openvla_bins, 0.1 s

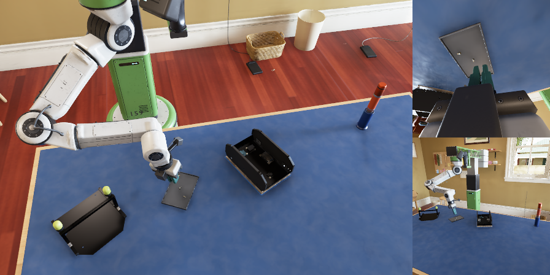R -119 147 1202, 17 53 83, -91 -24 34, 8. Base. Camera 1819, 0 -66 -75

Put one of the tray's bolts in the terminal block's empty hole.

126 128 128 151 134 123 25 128 128 128
